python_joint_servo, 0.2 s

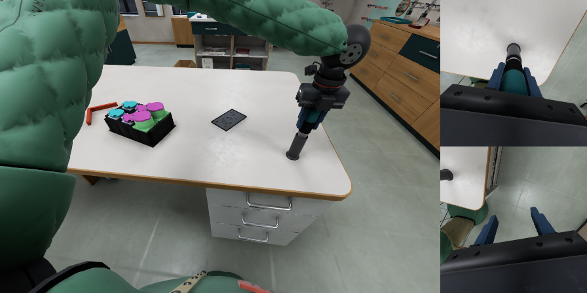R joints 134 78 -110 112 -73 108 4, 600 -532 291, 0 1 -100, 50 -86 -1, 66. L joints 118 7 -105 107 114 -72 93, 569 -218 148, 0 0 -100, 0 -100 0, 36. Torso joints 460. Base. Camera 140 3 461, 69 9 -72, 12 -99 -1
right.servo_j([2.332, 1.370, -1.913, 1.951, -1.275, 1.877, 0.076])
right.gripper.move(0.066)
left.servo_j([2.064, 0.116, -1.828, 1.871, 1.995, -1.261, 1.624])
left.gripper.move(0.036)
torso.move(0.460)
base.move(0.000, 0.000, 0.000)

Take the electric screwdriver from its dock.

right.servo_j([2.305, 1.335, -1.909, 1.973, -1.263, 1.839, 0.113])
right.gripper.move(0.063)
left.servo_j([2.090, 0.127, -1.795, 1.856, 2.033, -1.302, 1.605])
left.gripper.move(0.030)
torso.move(0.459)
